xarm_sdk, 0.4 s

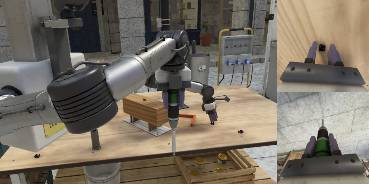R 468 53 384, 0 -1 -100, 88 47 0, 33. L 500 740 40, 28 2 -96, 7 -100 0, 32. Base. Camera 664 -569 629, -42 85 -30, 90 43 -6
right.set_servo_cartesian([468.1, 52.9, 383.6, -180.0, 0.5, 117.9])
right.set_gripper_position(300)
left.set_servo_cartesian([499.6, 740.3, 40.5, -180.0, -16.2, 4.0])
left.set_gripper_position(291)
base.move(0.0, 0.0, 0.0)

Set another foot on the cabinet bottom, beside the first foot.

right.set_servo_cartesian([468.3, 52.9, 384.6, -179.9, 0.5, 117.8])
right.set_gripper_position(5)
left.set_servo_cartesian([500.6, 740.1, 27.9, -180.0, -16.2, 4.0])
